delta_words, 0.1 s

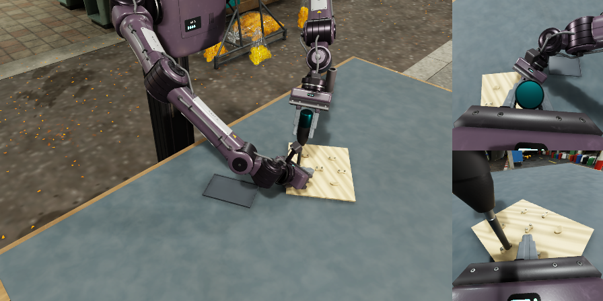R 252 750 806, 71 47 52, 60 -1 -80, 0. L 217 610 821, -20 82 -54, -94 0 35, 35. Base. Camera 772, 0 64 77, 100 1 0

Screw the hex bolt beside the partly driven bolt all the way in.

R left 2 down 7 away 1 tipleft 1 L right 1 down 5 close 35 B500500500
